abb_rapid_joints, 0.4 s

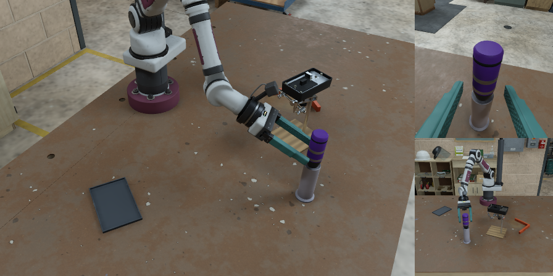R joints 30 43 107 109 48 17, 554 -161 152, 87 15 -47, 17 -99 0, 58. Camera 682 -855 767, -37 66 -66, 87 49 1
MoveAbsJ [29.8,42.6,106.6,108.8,48.0,17.1], vmax, fine, tool0;
g_MoveTo 58.4;

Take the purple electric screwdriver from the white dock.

MoveAbsJ [27.1,45.4,100.4,109.6,44.5,21.3], vmax, fine, tool0;
